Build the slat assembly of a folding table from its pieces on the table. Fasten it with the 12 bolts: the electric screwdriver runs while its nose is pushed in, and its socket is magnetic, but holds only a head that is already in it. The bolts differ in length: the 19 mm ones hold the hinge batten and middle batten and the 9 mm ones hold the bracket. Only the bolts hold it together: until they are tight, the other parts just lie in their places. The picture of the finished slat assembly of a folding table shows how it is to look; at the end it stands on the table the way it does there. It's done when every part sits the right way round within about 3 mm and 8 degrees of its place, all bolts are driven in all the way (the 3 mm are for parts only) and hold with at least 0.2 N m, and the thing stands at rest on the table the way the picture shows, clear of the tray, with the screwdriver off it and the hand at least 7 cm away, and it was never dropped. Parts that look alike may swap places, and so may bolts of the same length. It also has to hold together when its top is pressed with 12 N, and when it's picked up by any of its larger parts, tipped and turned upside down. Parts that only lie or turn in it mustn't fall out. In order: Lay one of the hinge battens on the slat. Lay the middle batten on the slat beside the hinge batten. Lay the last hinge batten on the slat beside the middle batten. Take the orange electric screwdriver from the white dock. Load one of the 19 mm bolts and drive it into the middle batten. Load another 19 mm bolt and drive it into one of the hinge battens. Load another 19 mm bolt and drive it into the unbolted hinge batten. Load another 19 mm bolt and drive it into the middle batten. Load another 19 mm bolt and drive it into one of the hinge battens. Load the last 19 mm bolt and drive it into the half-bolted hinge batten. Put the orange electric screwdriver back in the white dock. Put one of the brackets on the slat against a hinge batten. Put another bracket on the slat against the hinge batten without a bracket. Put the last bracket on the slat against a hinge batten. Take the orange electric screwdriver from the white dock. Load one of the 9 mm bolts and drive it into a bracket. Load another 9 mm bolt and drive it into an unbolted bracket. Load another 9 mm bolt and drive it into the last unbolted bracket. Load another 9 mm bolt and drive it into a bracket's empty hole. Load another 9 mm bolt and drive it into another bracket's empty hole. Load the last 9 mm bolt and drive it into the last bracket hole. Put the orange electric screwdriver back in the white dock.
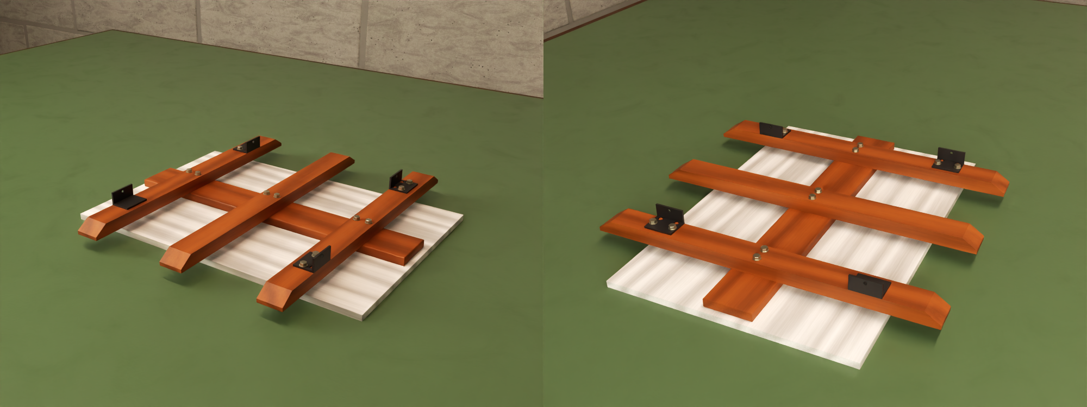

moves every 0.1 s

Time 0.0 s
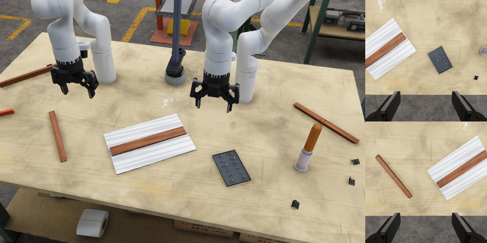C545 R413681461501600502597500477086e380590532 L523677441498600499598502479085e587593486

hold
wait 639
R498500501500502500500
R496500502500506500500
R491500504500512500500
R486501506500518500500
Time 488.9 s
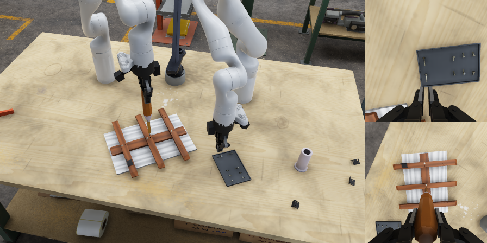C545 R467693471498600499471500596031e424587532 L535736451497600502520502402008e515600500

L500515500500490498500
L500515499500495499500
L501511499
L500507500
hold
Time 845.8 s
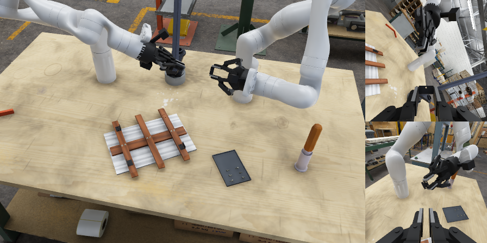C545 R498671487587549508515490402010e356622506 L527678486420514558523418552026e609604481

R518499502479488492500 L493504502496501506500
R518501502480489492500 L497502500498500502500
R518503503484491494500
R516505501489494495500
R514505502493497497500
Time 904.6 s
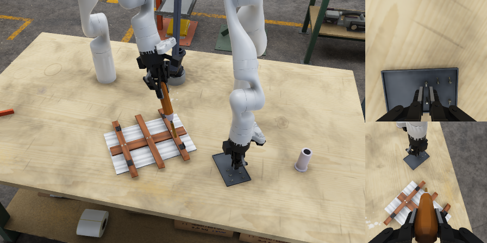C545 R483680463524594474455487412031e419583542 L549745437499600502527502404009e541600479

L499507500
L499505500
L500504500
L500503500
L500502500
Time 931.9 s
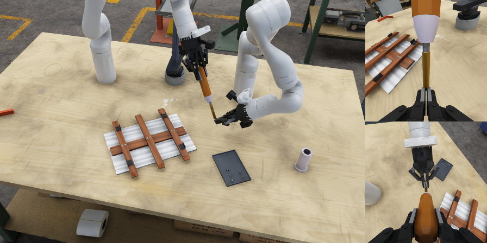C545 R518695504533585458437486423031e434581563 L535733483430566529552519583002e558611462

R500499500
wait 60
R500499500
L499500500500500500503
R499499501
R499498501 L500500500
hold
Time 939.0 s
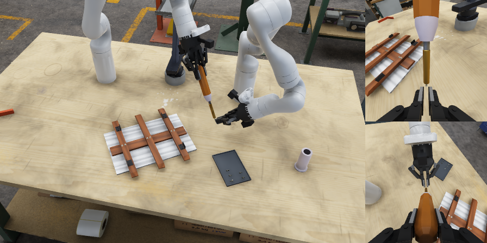C545 R517694505532585458437486423031e434580564 L537731482430565529553520582008e559610463

R494489503500500500500 L512489492490508502500
R488486504501500501500 L510491491486512503500
R478482502503500502500 L507494491483516504500
R469479499504500503500 L503496492481519504500
R462480494505500504500 L502498492480520503500
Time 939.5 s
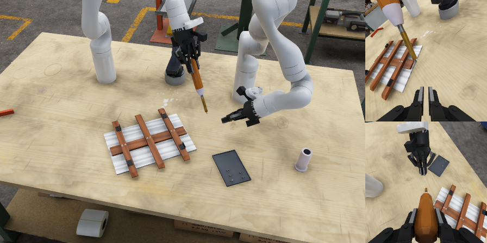C545 R508686506530587461438487423031e423578566 L542727478433569528569543558008e562603469

R458484491506500505500 L502498491481519503500
R454487488507500505500 L501499491481520503500
R452488487507500505500 L501499491481520504500
R451489486506501505500 L501499491481521503500
R451492486506501505500 L501499490481521503500
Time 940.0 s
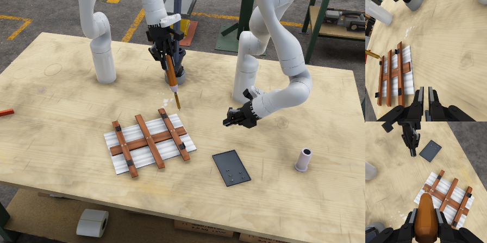C545 R484679501522594472439491422031e412577570 L543727474439574526578561510008e563598475

R451493485507500505500 L500499491482521503500
R451493484507500505500 L501500491483521503500
R451495484507500506500 L501499491482522502500
R450499485507500506500 L501500491482523502500
R451502485507501506500 L501500491483523502500
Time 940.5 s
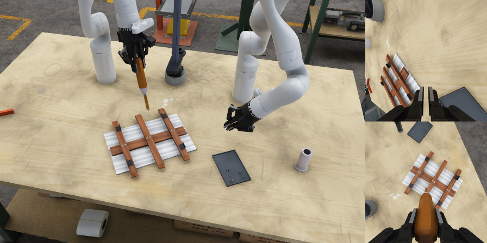C545 R458677493512598485440495420031e411577569 L544727469445580525568560458008e564595480

R452504485506501505500 L501500491484522502500
R456511487506500506500 L500500491484523502500
R461517488506500505500e513503479 L500500491484524502500
R471523491506500504500 L500500490485524502500
R479524494504500504500 L501500491485523501500
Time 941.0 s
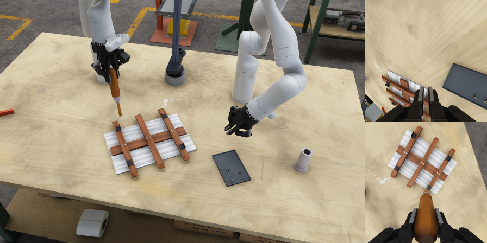C545 R436684486504600496440500420031e416578559 L544727464452585523537544418008e565593483

R489522497 L501501491485523501500
R495517498 L500500491486524501500
R498511499 L500500490486525501500
R500505500 L500500491487525501500
L500501491487525501500
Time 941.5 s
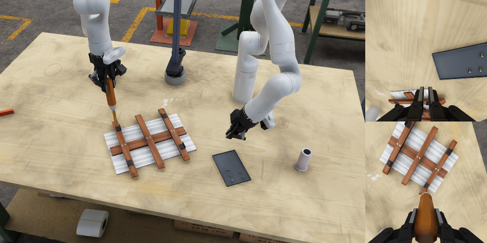C545 R433692485502600498440499420031e418579555 L545728458460589521494520402008e566591486

L501501491487525501500
L501501491488525500500
L500501491488525500500
L499501490488526500500
R500499500 L500502490489526500500
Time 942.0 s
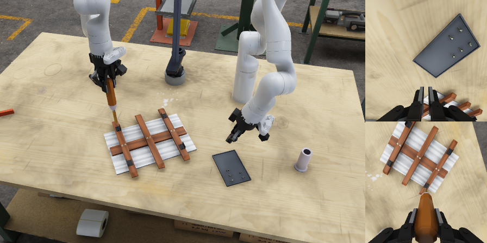C545 R433692485502600498440499420031e418579555 L545728452468593517448498414008e567590487

R500499500501500500500 L499502490489526499500
L500502492490526499500
L499500491490527499500
L500501491491526499500
L500502491491526499500
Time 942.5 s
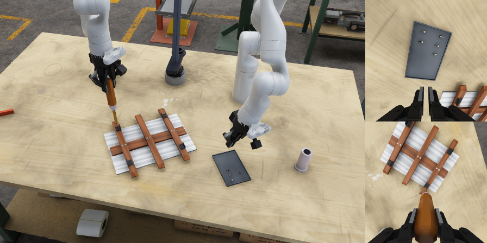C545 R433692485502600499440500420031e418579554 L544729447477596513414486452008e567591487

L500502491492527499500
L500502491492527499500
L500502491492527498500
L500503491493527498500
L499502491494527498500
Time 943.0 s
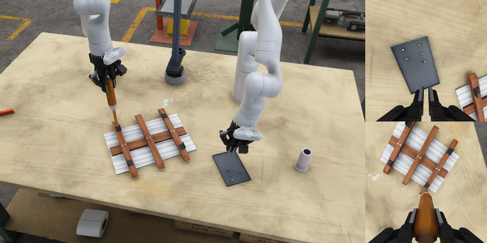C545 R433692485502600499440500420031e418579554 L543730441485599508401485503008e567591485

L500503492494527498500
L500503491494528498500
L501504491494528497500
L501504492495527497500
L499505493496527497500
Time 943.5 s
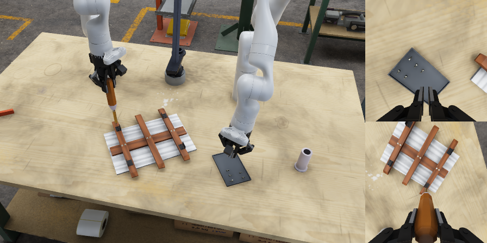C545 R433692485502600499440500420031e418579554 L542732437493600504416492553008e567593482

L500506493496528497500
L499506494496528497500
L501507495496527496500
L499509496497523497500
L500512498498518497500
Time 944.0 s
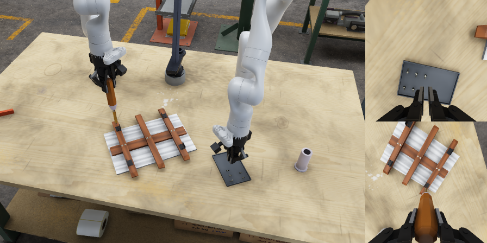C545 R433692485502600499440500420031e418579554 L541735434500600499451501587008e567596479

L500514498499512498500
L500514499499506499500
L500512499
L500508501
L500504500500500500500
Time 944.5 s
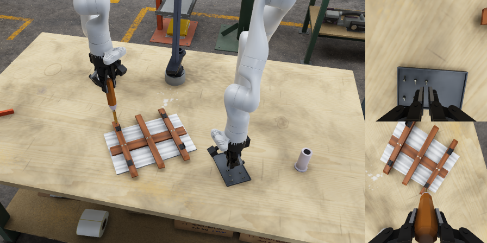C545 R433692485502600499440500420031e418579554 L541742434501600498462503592008e565599474

L500501500
hold
hold
hold
hold
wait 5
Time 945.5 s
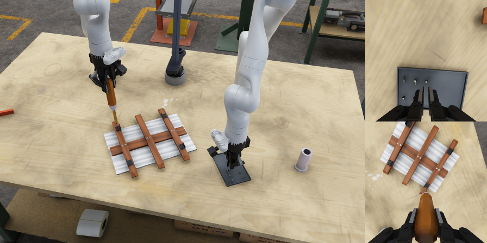C545 R433692485502600499440500420031e418579554 L541742434501600498462502593008e565599474

hold
hold
hold
hold
hold
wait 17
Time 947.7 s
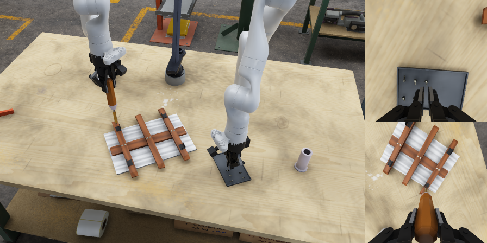C545 R433692485502600499440500420031e418579554 L541742434501600498462502593008e565599474

hold
hold
hold
hold
hold
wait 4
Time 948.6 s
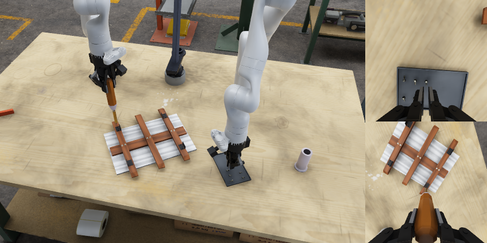C545 R433692485502600499440500420031e418579554 L541742434501600498462502593008e565599474

hold
hold
hold
hold
hold
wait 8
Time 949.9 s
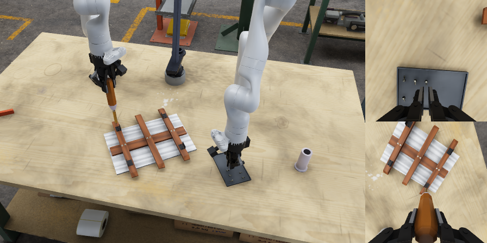C545 R433692485502600499440500420031e418579554 L541742434501600498462502593008e565599474

hold
hold
hold
hold
hold
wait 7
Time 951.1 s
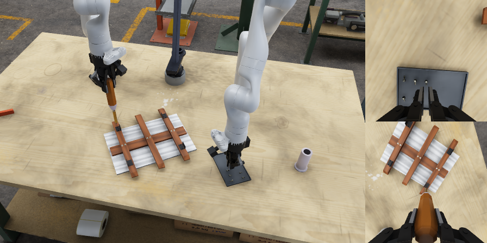C545 R433692485502600499440500420031e418579554 L541742434501600498462502593008e565599474

hold
hold
hold
hold
hold
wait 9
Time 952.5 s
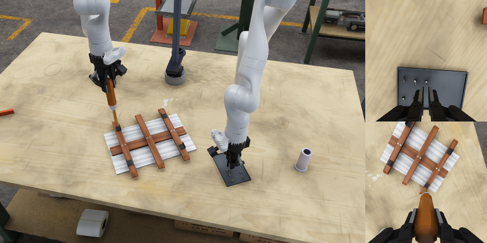C545 R433692485502600499440500420031e418579554 L541742434501600498462502593008e565599474

hold
hold
hold
hold
hold
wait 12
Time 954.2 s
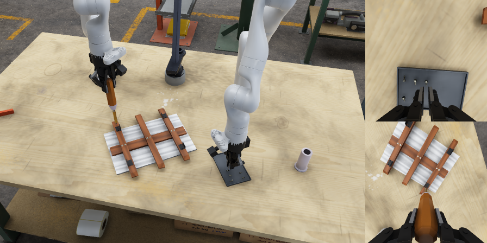C545 R433692485502600499440500420031e418579554 L541742434501600498462502593008e565599474

hold
hold
hold
hold
hold
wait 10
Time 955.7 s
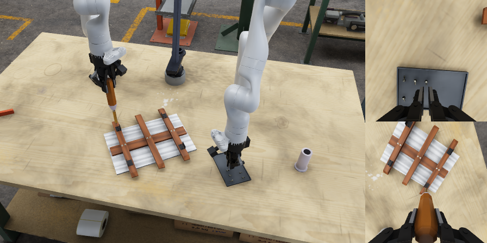C545 R433692485502600499440500420031e418579554 L541742434501600498462502593008e565599474

hold
hold
hold
hold
hold
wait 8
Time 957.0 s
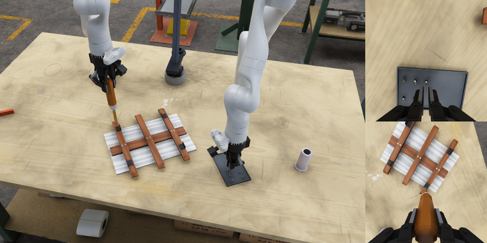C545 R433692485502600499440500420031e418579554 L541742434501600498462502593008e565599474

hold
hold
hold
hold
hold
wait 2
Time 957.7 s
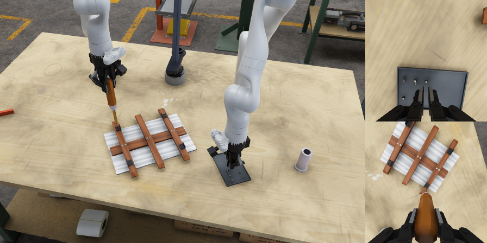C545 R433692485502600499440500420031e418579554 L541742434501600498462502593008e565599474

hold
hold
hold
hold
hold
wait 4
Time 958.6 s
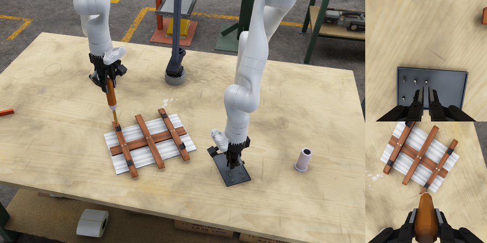C545 R433692485502600499440500420031e418579554 L541742434501600498462502593008e565599474

hold
hold
hold
hold
hold
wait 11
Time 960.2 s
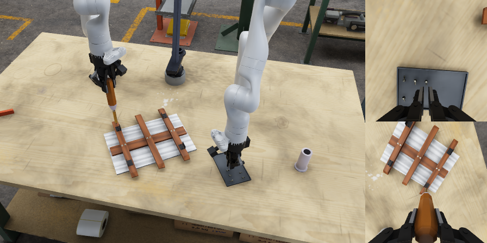C545 R433692485502600499440500420031e418579554 L541742434501600498462502593008e565599474

hold
hold
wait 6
R500501500 L501501500
R500502500 L501503500
R499505500 L501506501
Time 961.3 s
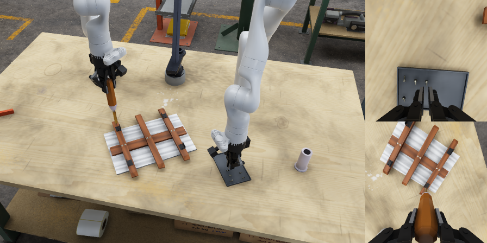C545 R433693485502600499440500420031e418579554 L541742434501600498462503593008e565599474

R499506500 L501508501
R500506500 L501508501
R501505499 L501507500
R500504500 L500505500
R500503501 L500504500
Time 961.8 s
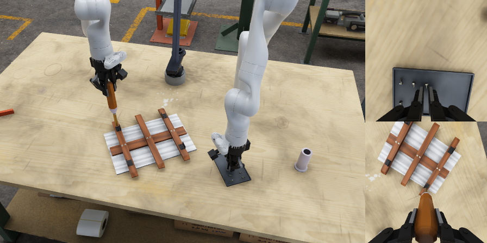C545 R433696485502600499440500420031e419580552 L542746434501600498462502592008e564601471

R500502500 L500503500
R500501500 L500503500
R500501500
L500501500
R500500500
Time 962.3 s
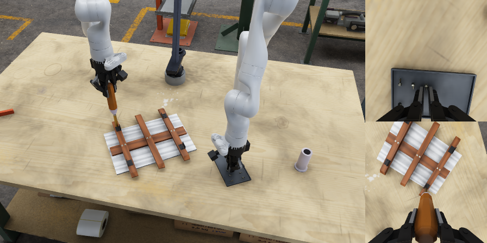C545 R433698485502600499440500420031e419580552 L542748434501600498462502593008e564602471

hold
hold
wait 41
L500501500500500500495
R500500500
R500501500 L500501500500500500493
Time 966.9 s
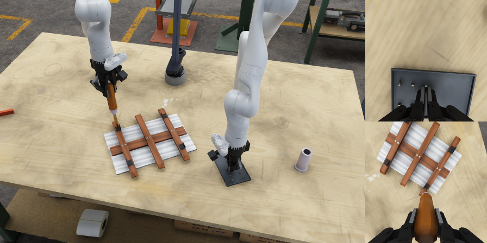C545 R433698485502600499440500420031e419580552 L542748434501600498462502593002e564602471

R500502500
R499503501
R499503501 L500500500
R499504501 L500497500
R500504501 L499490501500501500500
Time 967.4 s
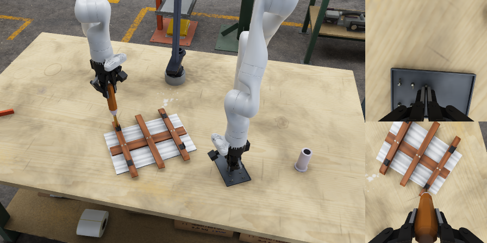C545 R433699485502600498440500420031e419580552 L542747434501600498462502593002e564602471

L498482501500502501500
L494474503502505502500
R499504501 L489467506503508503500
L480464511504512505500
L473465516505515506500
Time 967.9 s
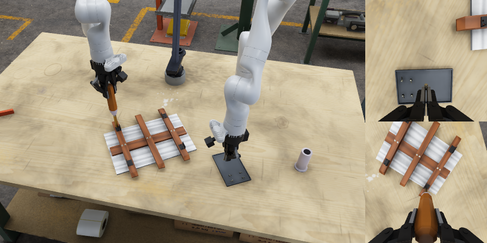C545 R433699485502600498440500420031e419580551 L538735437498600500471499596002e569595479

L465469519505516507500
R500504501 L460473523505516508500
L457479525505516508500
L455483525504516508500
L454488526504516509500
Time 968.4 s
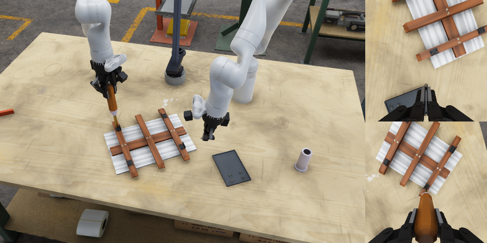C545 R433699485502600499440500420031e419580551 L516719450486598511504489599002e571592484

L453491526504516509500
L453494526503516509500
L454497527503515510500
R500504501 L454499526502515511500
L453501526501515511500
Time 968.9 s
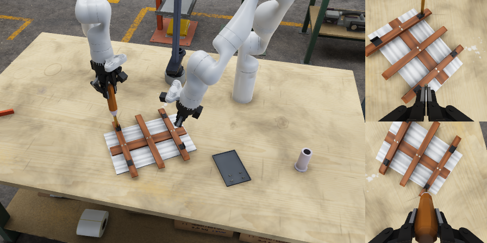C545 R433700485502600498440500420031e420580551 L491716464474594522535488593002e568596478

L454505527501515510500
L456510526501514511500
L457516524501514512500
R499504501 L460522522500514512500
L467528518499513511500
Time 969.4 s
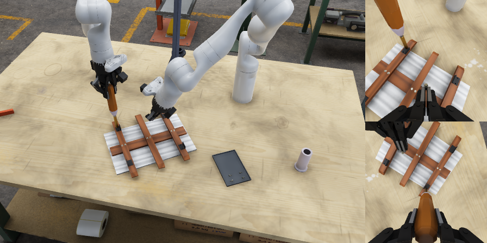C545 R433700485502600498440500420031e420580551 L470721477464588531558495581002e559608464

L475532514499511510500
L484532510500508508500
R500504501 L491529506500505506500
L496523502
L500516500
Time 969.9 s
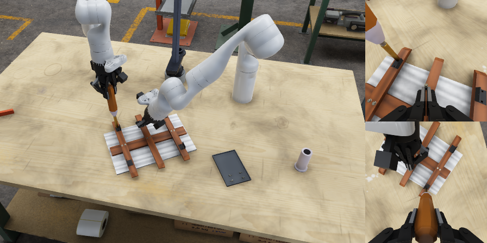C545 R433700485502600498440500420031e420580551 L460738483458583537571505570002e554624452

L501509499
L501505500500501500500
R499504501 L501503500
L500502500
hold
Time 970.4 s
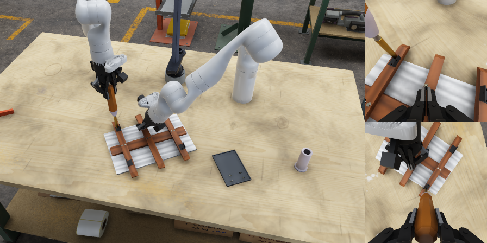C545 R433700485502600498440500420031e420580551 L460740483458583537571505570002e554626451

L500503500
R500504501
hold
hold
hold
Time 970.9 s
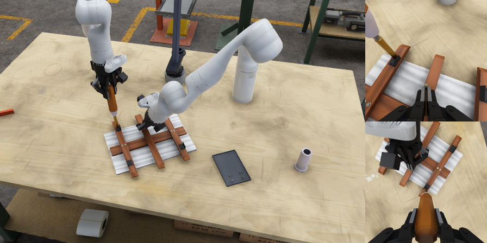C545 R433700485502600498440500420031e420580551 L460740483458583537571505570002e554626451

hold
hold
hold
hold
hold
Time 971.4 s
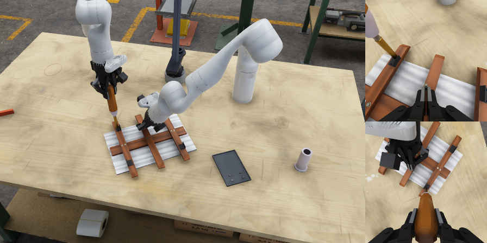C545 R433700485502600498440500420031e420580551 L460740483458583537571505570002e554626451

hold
hold
hold
hold
hold
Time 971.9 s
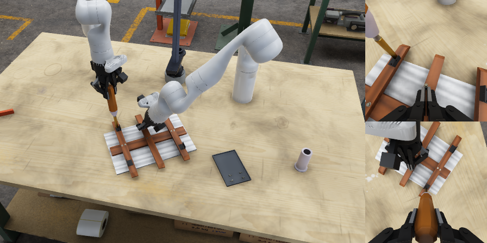C545 R433700485502600498440500420031e420580551 L460740483458583537571505570002e554626451

hold
hold
hold
hold
hold
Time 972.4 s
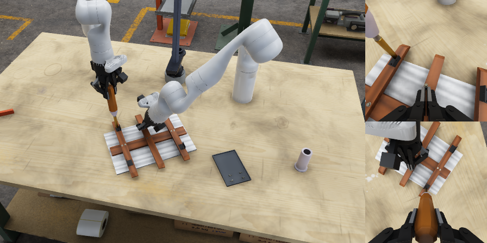C545 R433700485502600498440500420031e420580551 L460740483458583537571505570002e554626451

hold
hold
hold
hold
hold
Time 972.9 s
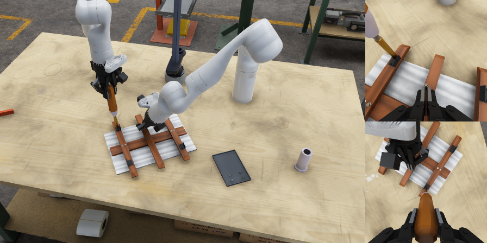C545 R433700485502600498440500420031e420580551 L460740483458583537571505570002e554626451

hold
hold
hold
hold
hold
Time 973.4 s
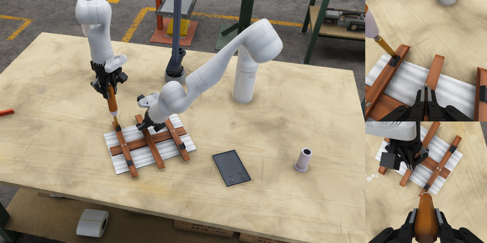C545 R433700485502600498440500420031e420580551 L460740483458583537571505570002e554626451

hold
hold
hold
hold
hold
